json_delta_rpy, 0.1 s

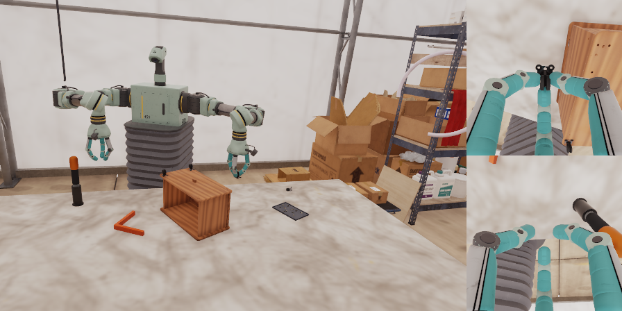R 530 -68 238, -1 0 -100, -17 -98 0, 27, tips 0 -22 146, 18 11 146, -19 11 146. L 478 518 217, 0 0 -100, 99 -12 0, 12, tips 0 15 145, 12 -6 144, -11 -6 144. Base. Camera 1720 674 705, -94 -13 -31, -16 99 6

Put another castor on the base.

{"left": {"position": {"x": 14.2, "y": -6.5, "z": 2.8}, "rotation": {"roll": -0.1, "pitch": 0.0, "yaw": -0.8}, "grip": 0.00}}
